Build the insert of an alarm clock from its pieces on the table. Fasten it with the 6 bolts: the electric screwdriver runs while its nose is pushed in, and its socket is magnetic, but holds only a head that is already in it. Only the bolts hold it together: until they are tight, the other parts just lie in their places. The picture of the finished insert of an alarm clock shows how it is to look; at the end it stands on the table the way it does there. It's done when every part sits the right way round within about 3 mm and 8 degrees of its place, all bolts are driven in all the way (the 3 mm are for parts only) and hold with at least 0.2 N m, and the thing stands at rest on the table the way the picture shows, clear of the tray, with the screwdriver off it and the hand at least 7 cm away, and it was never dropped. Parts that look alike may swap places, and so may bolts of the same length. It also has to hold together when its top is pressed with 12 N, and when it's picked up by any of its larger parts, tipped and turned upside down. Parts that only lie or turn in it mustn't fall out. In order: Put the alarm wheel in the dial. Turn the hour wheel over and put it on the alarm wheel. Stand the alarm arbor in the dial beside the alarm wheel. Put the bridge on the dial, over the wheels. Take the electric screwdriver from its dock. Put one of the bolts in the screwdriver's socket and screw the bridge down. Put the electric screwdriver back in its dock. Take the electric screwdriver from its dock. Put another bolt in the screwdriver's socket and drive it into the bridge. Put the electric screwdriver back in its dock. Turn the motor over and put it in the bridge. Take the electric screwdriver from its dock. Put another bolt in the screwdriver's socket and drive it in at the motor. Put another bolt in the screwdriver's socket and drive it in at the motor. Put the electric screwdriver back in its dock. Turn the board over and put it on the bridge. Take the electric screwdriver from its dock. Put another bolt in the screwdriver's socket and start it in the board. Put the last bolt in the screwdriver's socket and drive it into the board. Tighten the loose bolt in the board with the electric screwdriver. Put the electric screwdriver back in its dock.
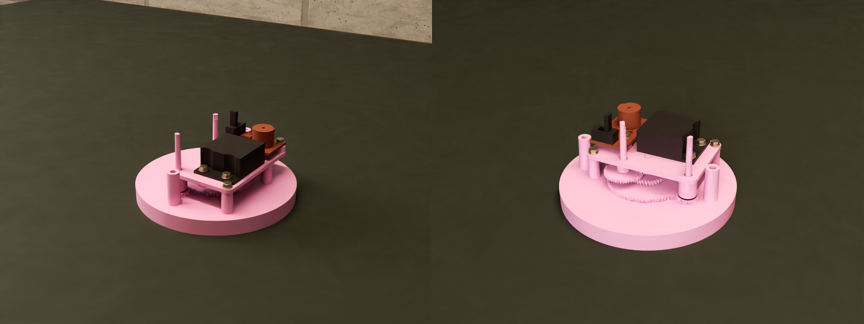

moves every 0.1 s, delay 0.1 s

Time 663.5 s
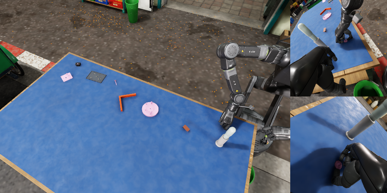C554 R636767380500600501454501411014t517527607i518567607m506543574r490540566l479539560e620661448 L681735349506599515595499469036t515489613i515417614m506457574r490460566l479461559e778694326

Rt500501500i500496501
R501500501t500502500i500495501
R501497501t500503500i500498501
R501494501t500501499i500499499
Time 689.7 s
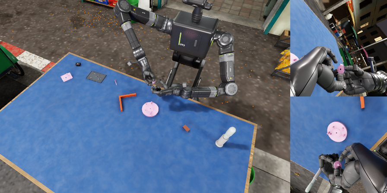C554 R513713431567513427480598500011t517528607i518564608m506545563r490543556l478542551e462637525 L512713432427481566568487572019t517477606i517429608m506457574r490460566l479461559e640728429

L498499504
hold
hold
L501499501t500498500i500502500
Lt501495500i501505500
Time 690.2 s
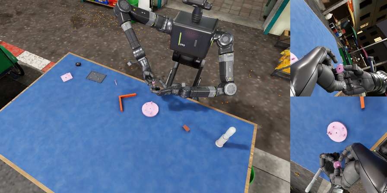C554 R513713431567513427480598500011t517528607i518564608m506545563r490543556l478542551e462637525 L511713432427481566568487572019t517477606i517429608m506457574r490460566l479461559e639728430

hold
Li501505500
Lt500498500i500505500
Lt499503500i500505500
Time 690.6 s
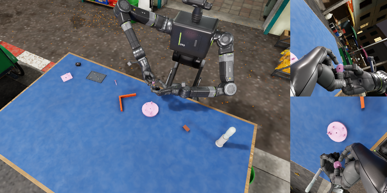C554 R513713431567513427480598500011t517528607i518564608m506545563r490543556l478542551e462637525 L511713433427481566568487572011t518473606i518436608m506457574r490460566l479461559e639728430

Li500505500
Lt500500499i500501499
Lt501496499i501502498m500500498r500500498l500500499
Lt501494499i501503498m500500497r500500497l501500497
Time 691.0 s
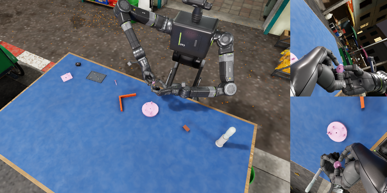C554 R513713431567513427480598500011t517528607i518564608m506545563r490543556l478542551e462637525 L511713432427481566568487572011t517474606i518438607m506457573r490460566l479461559e639728430

Li501504498m500500497
Lm500500497r500500497l501499497
R502499500 Lt500496498i501505498m500500497r500500497l500500497
Lm500500497
